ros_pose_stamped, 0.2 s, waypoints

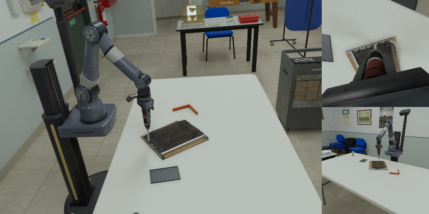R 401 -92 187, -4 2 -100, -58 82 4, 37. Base. Camera 680 -1421 986, -13 87 -48, 99 9 -10
pose: {position: {x: 0.4008, y: -0.0922, z: 0.1866}, orientation: {x: 0.303, y: -0.953, z: -0.018, w: 0.017}}
gripper: {position: 0.0373}
base: {forward: 0.0000, left: 0.0000, turn_left: 0.000}

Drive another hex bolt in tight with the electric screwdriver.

pose: {position: {x: 0.3934, y: -0.0868, z: 0.1873}, orientation: {x: 0.303, y: -0.953, z: -0.001, w: 0.003}}
gripper: {position: 0.0004}
base: {forward: 0.0000, left: 0.0001, turn_left: 0.000}
